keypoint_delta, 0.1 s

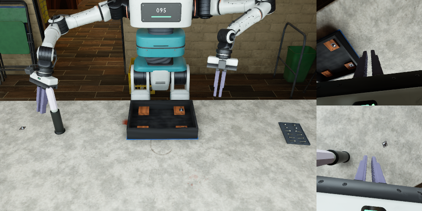R -533 697 1007, -21 94 -26, -84 -4 54, 14. L 274 642 1059, -8 96 -27, 97 1 -25, 12. Base. Camera 781, 0 56 83, 100 0 0

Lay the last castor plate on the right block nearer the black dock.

R460513489487496490491497495 L528493518502500502502500502 B500500500
